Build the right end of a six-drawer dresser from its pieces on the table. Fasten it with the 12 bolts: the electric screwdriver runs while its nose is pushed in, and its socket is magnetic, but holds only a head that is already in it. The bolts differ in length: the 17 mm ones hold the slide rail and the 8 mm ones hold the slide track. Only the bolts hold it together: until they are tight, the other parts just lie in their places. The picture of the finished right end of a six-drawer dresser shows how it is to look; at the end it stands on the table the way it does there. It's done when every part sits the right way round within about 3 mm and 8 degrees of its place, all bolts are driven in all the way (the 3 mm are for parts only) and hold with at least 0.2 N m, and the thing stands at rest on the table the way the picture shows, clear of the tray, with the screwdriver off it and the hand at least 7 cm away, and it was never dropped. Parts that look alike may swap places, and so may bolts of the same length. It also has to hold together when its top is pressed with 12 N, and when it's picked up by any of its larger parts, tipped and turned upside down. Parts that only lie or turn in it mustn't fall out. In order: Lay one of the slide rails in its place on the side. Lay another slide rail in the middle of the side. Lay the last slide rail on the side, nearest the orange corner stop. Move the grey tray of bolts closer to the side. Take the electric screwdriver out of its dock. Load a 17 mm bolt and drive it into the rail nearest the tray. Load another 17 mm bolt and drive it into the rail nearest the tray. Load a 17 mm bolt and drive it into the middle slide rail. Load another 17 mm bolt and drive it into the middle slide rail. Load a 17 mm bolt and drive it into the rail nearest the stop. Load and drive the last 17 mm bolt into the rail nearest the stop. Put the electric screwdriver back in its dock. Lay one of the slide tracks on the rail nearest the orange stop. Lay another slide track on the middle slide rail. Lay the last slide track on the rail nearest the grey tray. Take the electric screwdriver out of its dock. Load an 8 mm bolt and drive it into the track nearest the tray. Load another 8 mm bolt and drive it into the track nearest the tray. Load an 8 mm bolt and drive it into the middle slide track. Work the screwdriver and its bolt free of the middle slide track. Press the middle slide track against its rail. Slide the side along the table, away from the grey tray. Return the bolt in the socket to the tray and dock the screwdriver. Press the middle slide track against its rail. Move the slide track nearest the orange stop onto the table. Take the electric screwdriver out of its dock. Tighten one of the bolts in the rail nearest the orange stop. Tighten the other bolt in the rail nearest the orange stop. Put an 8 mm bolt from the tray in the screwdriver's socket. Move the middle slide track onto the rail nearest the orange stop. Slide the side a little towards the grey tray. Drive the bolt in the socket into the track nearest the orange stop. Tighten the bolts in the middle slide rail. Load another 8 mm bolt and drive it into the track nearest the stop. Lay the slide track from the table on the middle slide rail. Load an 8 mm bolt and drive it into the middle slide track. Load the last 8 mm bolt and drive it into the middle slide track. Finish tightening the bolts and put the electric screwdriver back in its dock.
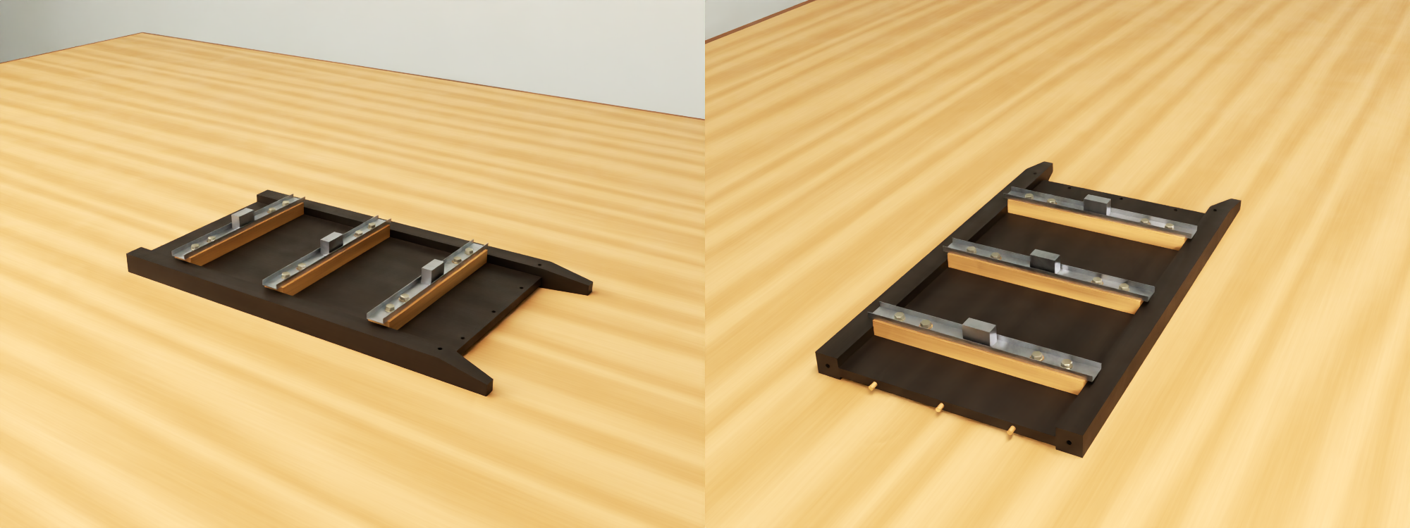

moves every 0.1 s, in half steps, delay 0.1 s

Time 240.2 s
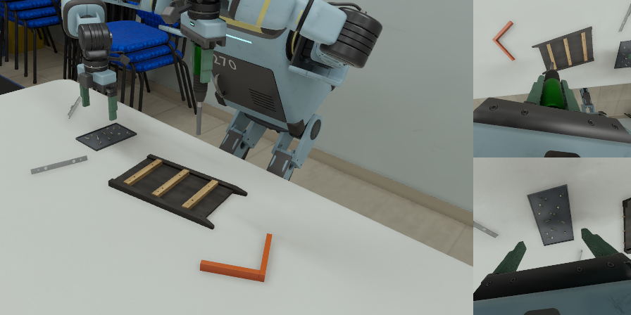C530 R410655570500600501578500437110e382578638 L484596498500600500449500586031e557565487

hold
hold
hold
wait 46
R500500500500500500460
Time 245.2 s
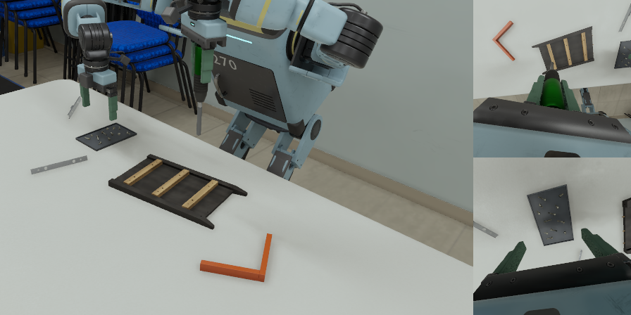C530 R410655570500600501578500437110e382578638 L484596498500600500449500586031e557565487

R502502499500488500460
R504508499500468500460
R509512498500444500460
R516512498500424500460
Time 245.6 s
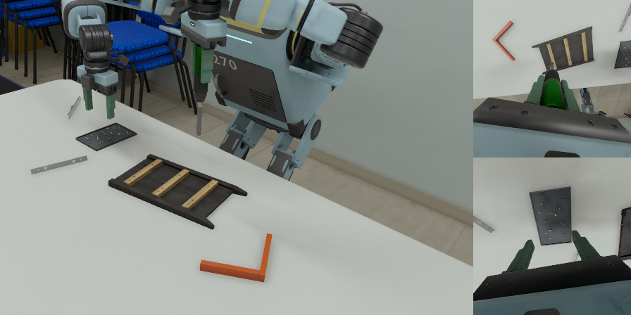C530 R411656570500600501587500450067e382578638 L485596498500600500449500586031e557565487

R516512498500412500460e500502487
R516514498500408500463
R515522496500410500500
R515532496500416500500e501512484
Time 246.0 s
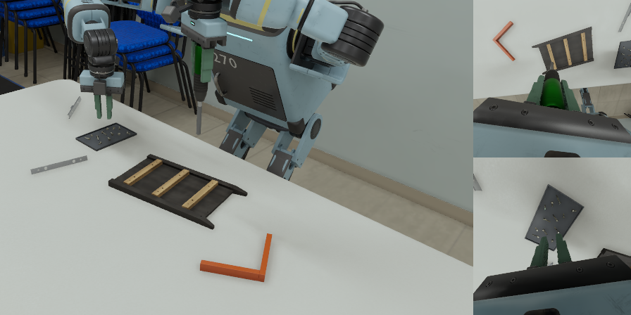C530 R415659569500600501599500513009e382580635 L485596498500600500449500586031e557564487

R510536497500442500500
R504538502500474500500
R500526500
hold
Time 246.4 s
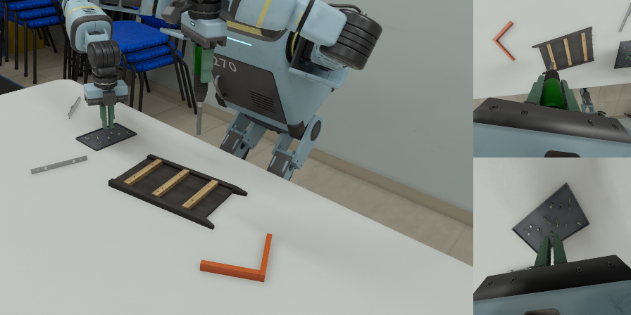C530 R416667569500600501589500546007e382583632 L485596498500600500449500586031e556566487

R500504500
hold
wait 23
R500502500
R500506500
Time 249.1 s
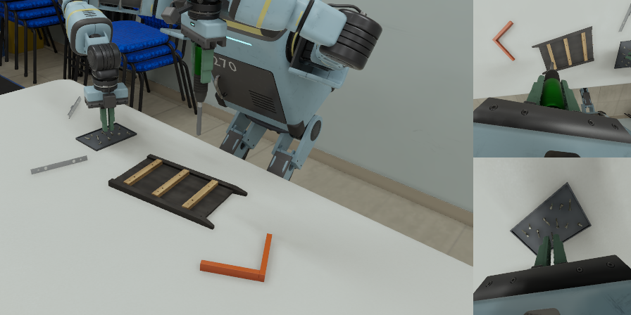C530 R416668569500600501589500546007e382584631 L484596498500600500449500586031e556566487

R500510500
R500512500
R500512500
R500512500
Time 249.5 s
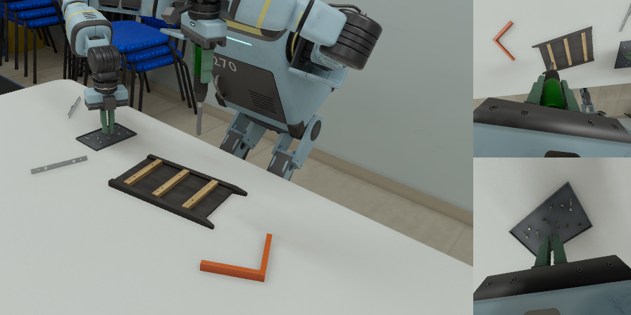C530 R416669569500600500589500546007e382585631 L484596498500600500449500586031e556566487

R499512498
R499510498
R500510500
R503510500
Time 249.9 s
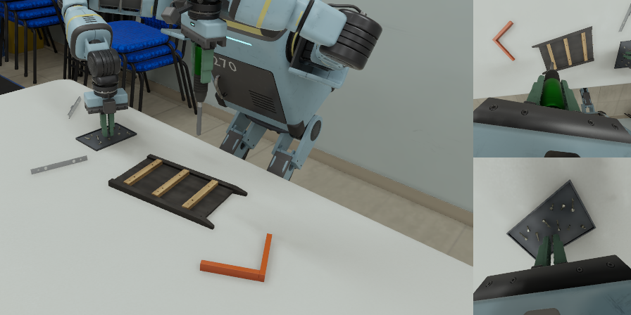C530 R416672569500600501589500546007e382586630 L484596498500600500449500586031e556566487

R503510500
R500508500
R500506500
R500506500
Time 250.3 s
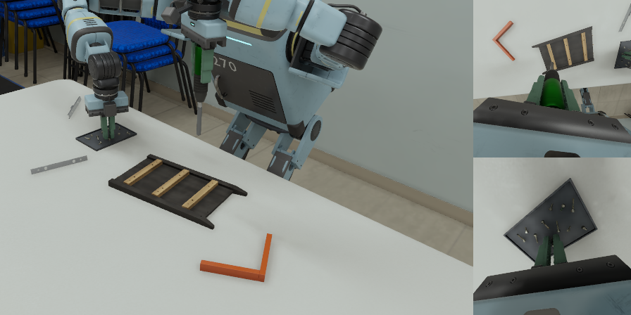C530 R416674569500600501589500546007e382587630 L485596498500600500449500586031e556566487

R501506502
R500506503
R500500500
hold
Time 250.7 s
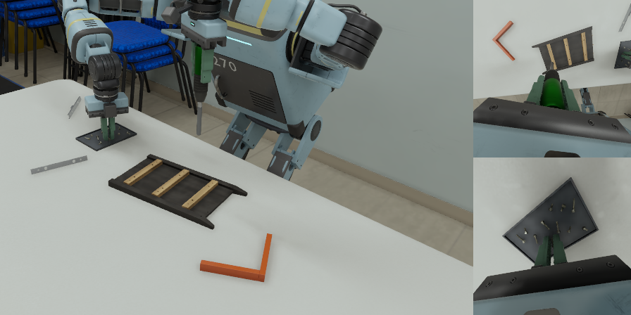C530 R416675569500600500589500546007e382588630 L485596498500600500449500586031e556566487

R500500500
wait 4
R500500500500500500493
hold
hold
hold
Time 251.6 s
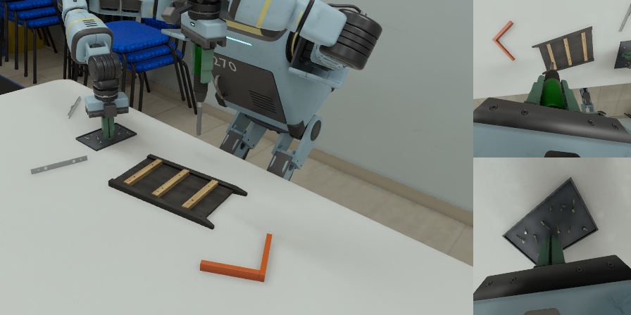C530 R416675569500600500589500546002e382588630 L485596498500600500449500586031e556566487

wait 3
R500496500
R498490501
R497484500
R499482498
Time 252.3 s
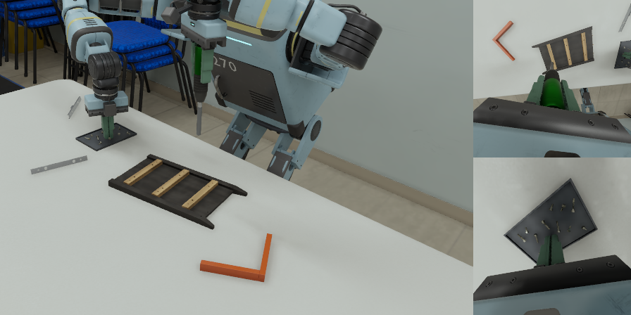C530 R416673569500600500589500546002e382588630 L484596498500600500449500586031e556566487

R500482500
R500486500
R500492500
hold
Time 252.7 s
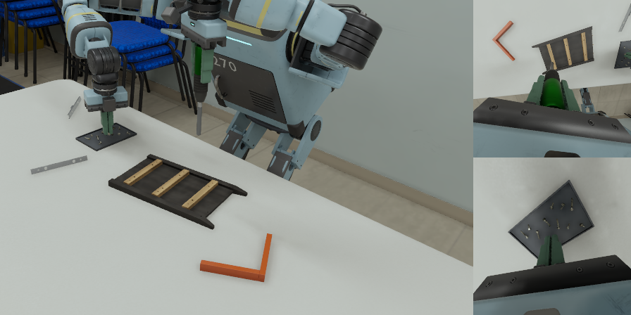C530 R416670568500600500589500546002e382586631 L485596498500600500449500586031e556566487

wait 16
R498492501 L494498505
R498474501 L481500515
R508454491494498492500 L466500528
R526438475483492478500 L451502545
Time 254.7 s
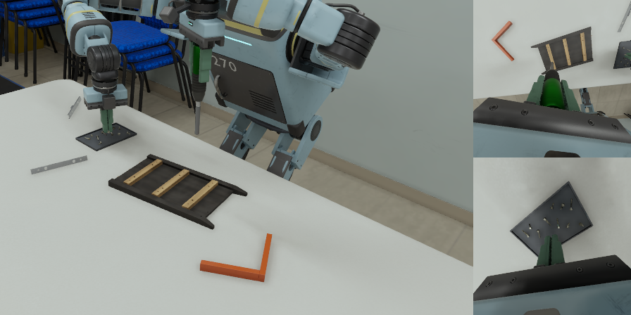C530 R416667569500600500589500546002e382585632 L483596499500600500449500586031e555566487

R541430455470486465500e497494538 L440504554500498500500
R555430437457482455500 L438506550
R562434427450482448500 L443508541
R564440425446482446500 L456512531
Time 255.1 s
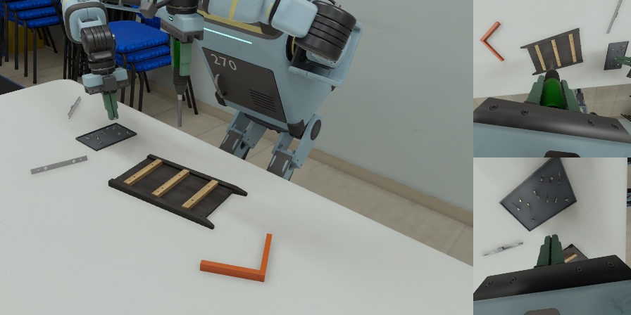C530 R424653560523595482583490555002e381584639 L471597509501600500448501585031e542563490

R565442424442484448500 L472506519
R570450421441486450500 L489502509
R574460420442486451500
R573476418443490456500e511602461
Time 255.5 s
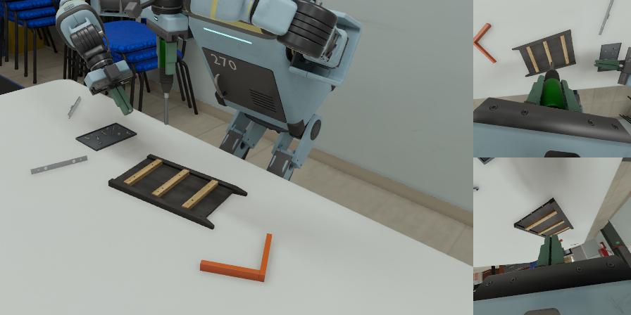C530 R438641544559566453570486570002e380596641 L464599514501600500448501585031e535564492

R569490419447494460500 Le504496502
R567500426452496464500
R566502431461498469500
R564506438474500480500 L500500500
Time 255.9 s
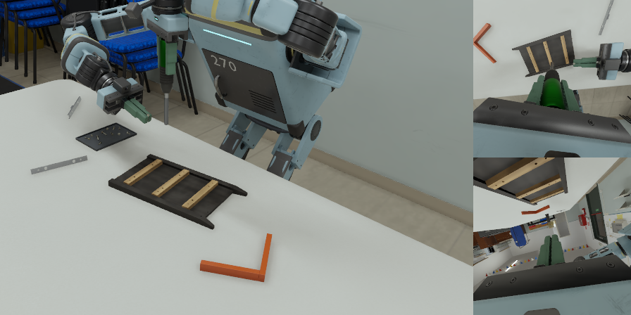C530 R453637527576524440562495578002e385619632 L464599514500600500448500585031e536563493

R558504448484500489500
R546504462
R531504478
R514502492
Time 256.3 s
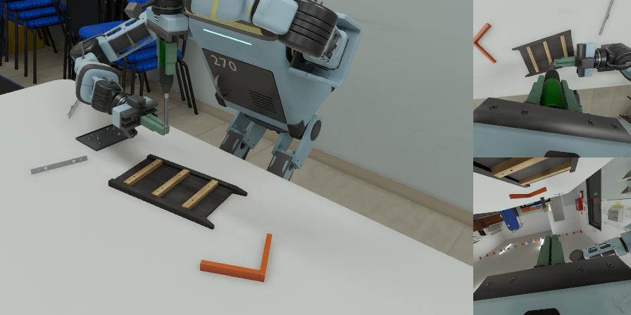C530 R465638516578508438562500579002e393633621 L464599514500600500448500585031e536563493

hold
R500500500
hold
hold
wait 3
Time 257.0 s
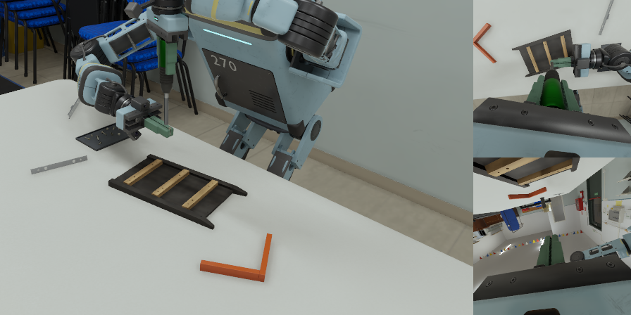C530 R467638514578509438562500579002e394633619 L464599514500600500448500585031e536563493

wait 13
L506502501
L510504503
L511506504
L509506505
L504504505
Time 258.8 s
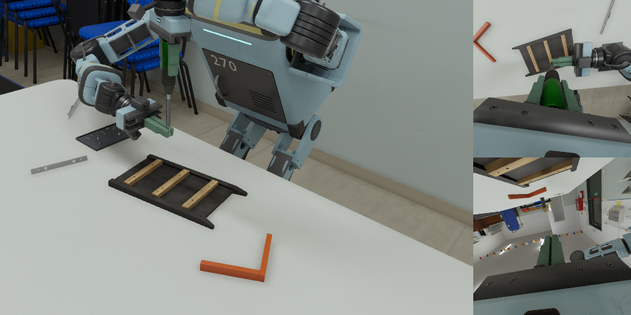C530 R467638514578509438562500579002e394633619 L466600514500600500448500585031e537564492

L500504500
L500506500
L500508500
L500508500
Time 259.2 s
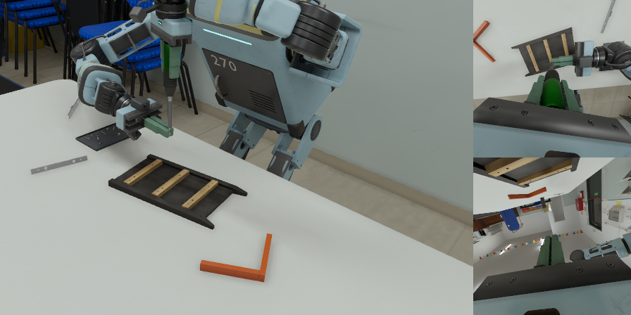C530 R467638514578509438562500578002e394633619 L466601515500600500448500585031e537565491

L500508500
L500510500
L502510499
hold
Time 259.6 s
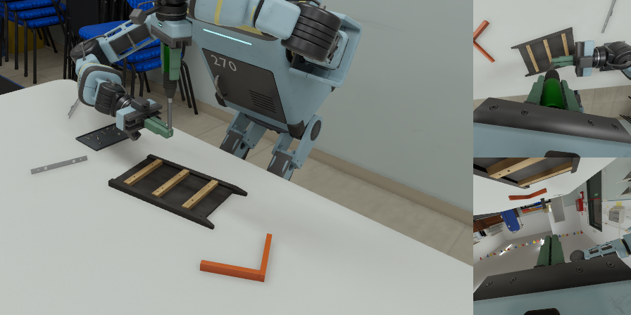C530 R467639514578509438562500578002e394633619 L466602515500600500448500585031e537565491

L502508499
L500508500
L500506500
L500500500
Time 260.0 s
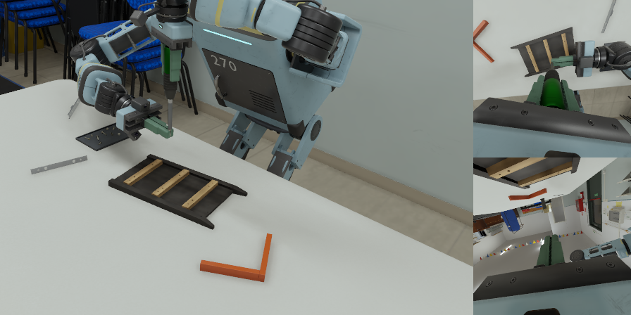C530 R467639514578509438562500578002e394633619 L467603514500600500448500585031e538566491

L500496500
L500494500
L500494500
hold
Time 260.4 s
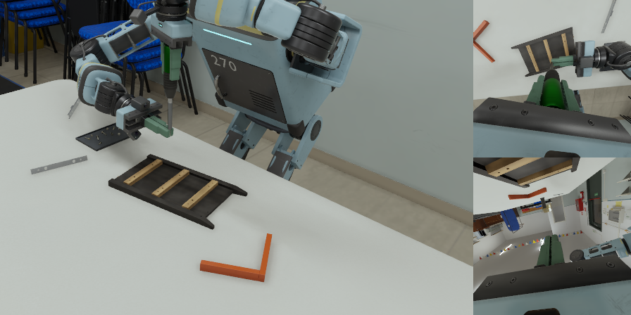C530 R467638514578509438562500578001e394633619 L467602514500600500448500585031e538565491

hold
hold
hold
hold
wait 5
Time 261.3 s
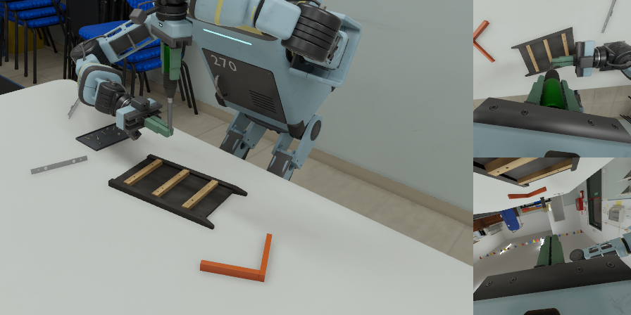C530 R467638514578508438562500578002e394633619 L467602514500600500448500585031e538565491

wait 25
R500500500500500500515
R500502500500500500507
R500500500
R489496509 L501498502
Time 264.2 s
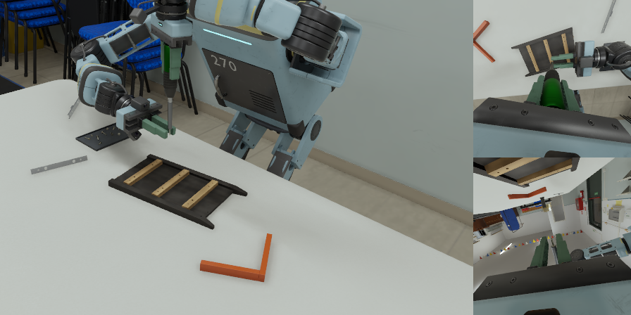C530 R467638514578508438562499578016e394633619 L467602514500600500448500585031e538565491

R474492522
R452490539495498514500
R433488554488496534500
R430490559480490559500e454420555 L495506504
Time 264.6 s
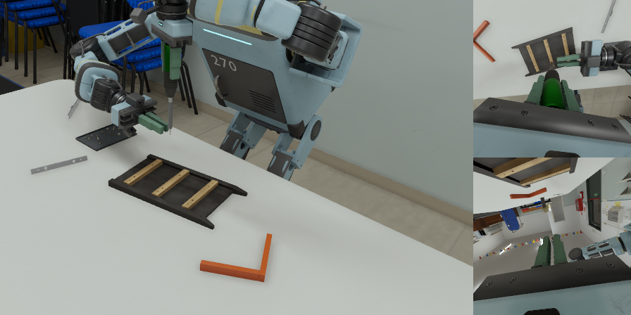C530 R461637519578510439562503579008e391632625 L467602515500600500448500585031e538565491

R436500557474480578500 L487516513
R440506554470470589500 L478532524
R442510555472464592500 L468548537
R442514555477456588500 L463560544e459518509
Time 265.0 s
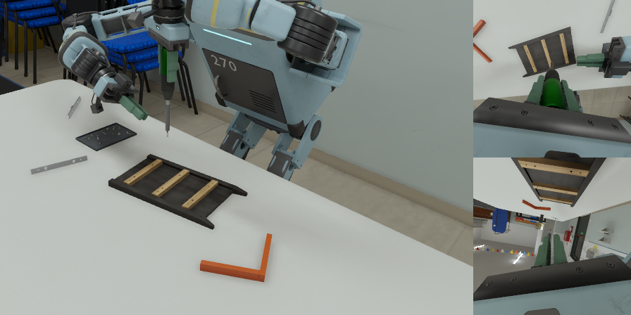C530 R447636531573540444538545581008e383615635 L464606517500600500448500585031e535566492

R439520555479450584500 L459564545
R439528555484442581500 L464566538
R437536556490436579500 L470568530
R439540555495430575500e495470496 L481558517
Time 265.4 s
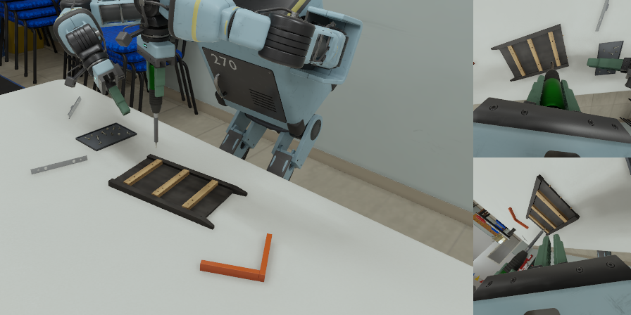C530 R434641543554573458473563573008e381604640 L456619526501600500448501585031e525572494

R440548554500426568500 L492544509e491518502
R439550552506422564500 L498526501
R436550552512418559500e501484484
R438556550518420552500 L500500500
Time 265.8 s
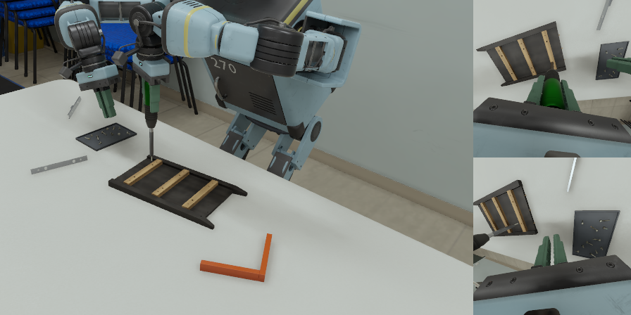C530 R421651555528594479414534539008e380600639 L453630529500600500448500585031e522576494

R442560550521426544500
R461560538518446529500
R482554516508474514500
R498538504504492505500
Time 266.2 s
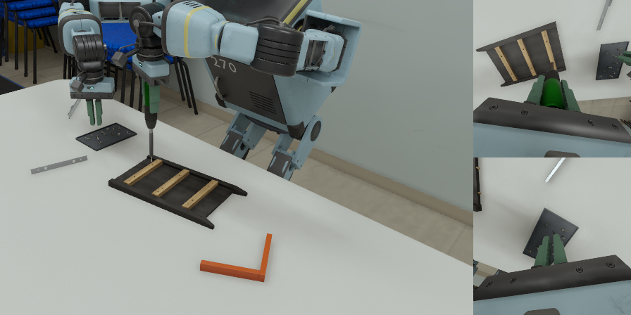C530 R409663565502600499400502491008e381600637 L453630529500600500448500585031e522576494

R503518500
hold
hold
hold
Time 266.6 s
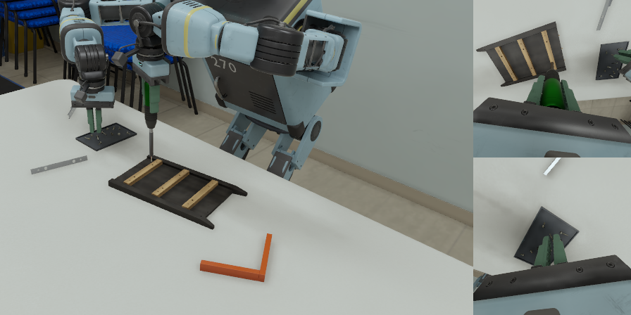C530 R408668565500600501401500488008e381602636 L453630529500600500448500585031e522576494

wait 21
L501500502
L504504505
L505508506
L504508505
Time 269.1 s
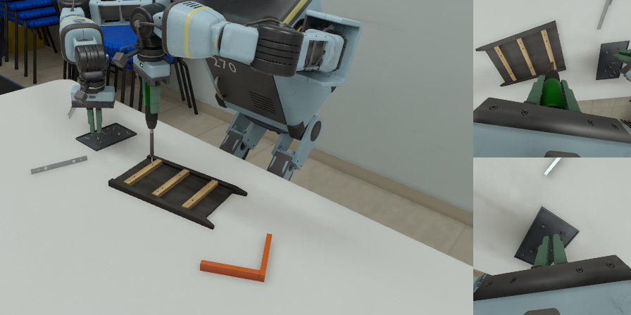C530 R408668565500600501401500488008e381602636 L454631529500600500448500585031e522576494

L501508502
L498508501
L500508503
L500508503
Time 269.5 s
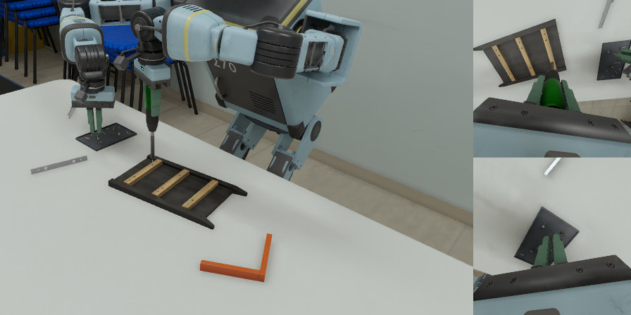C530 R408668565500600501401500488008e381602636 L454633530500600500448500585031e522577494

L500508500
L500508500
L500508500
L502508499
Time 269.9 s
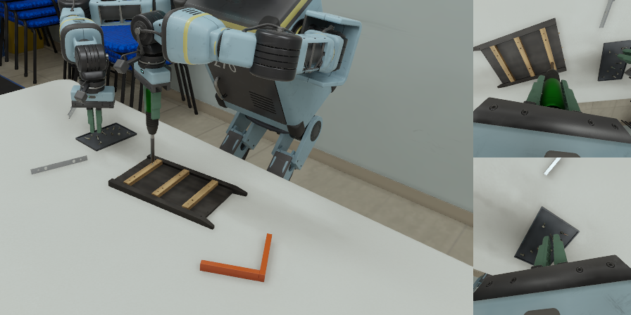C530 R408668565500600501401500488008e381602636 L454635530500600500448500585031e522579494

L502508499
L502506499
L500498500
L500498500
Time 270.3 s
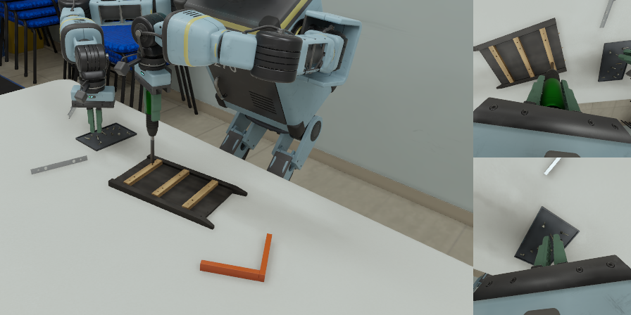C530 R408668565500600501401500488008e381602636 L454636530500600500448500585031e522579494

hold
hold
hold
hold
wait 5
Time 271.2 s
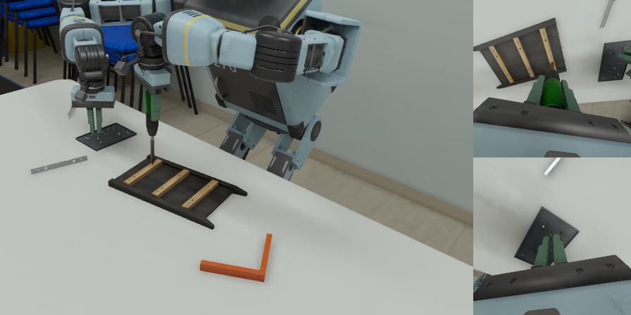C530 R408668565500600501401500488008e381602636 L454636530500600500448500585031e522579494

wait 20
R500502500500496500500 L500500500
R500506500500486500500 L500504500
R503512500500478500500 L500506500
R503516500 L500508500
